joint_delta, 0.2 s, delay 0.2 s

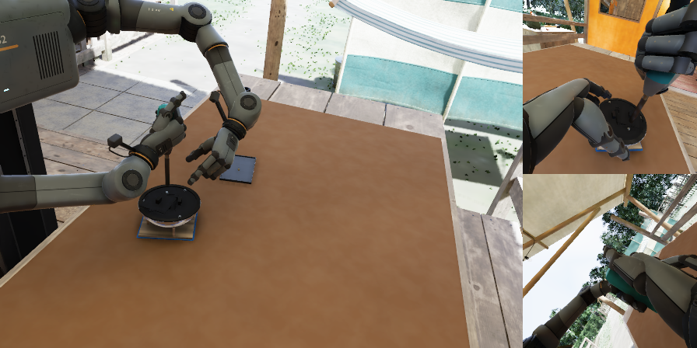R joints 47 43 -74 98 19 48 135, 443 97 1050, -68 66 32, 73 66 18, 0, tips 69 94 78, 24 36 85, 6 25 71, -12 22 63. L joints 68 67 -96 84 -12 50 132, 524 106 890, -53 -52 -67, -69 72 -1, 70, tips 17 13 122, 29 -102 125, 6 -44 75, -13 -40 66. Torso joints 611. Base. Camera 1046 -617 1478, -35 76 -55, 87 48 10

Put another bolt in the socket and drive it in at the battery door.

R489522520534504470491500t498501501i500499494m500501494r500503494 L500501500502499498500501t500500500i500497499m500500500r500500500 B500500500
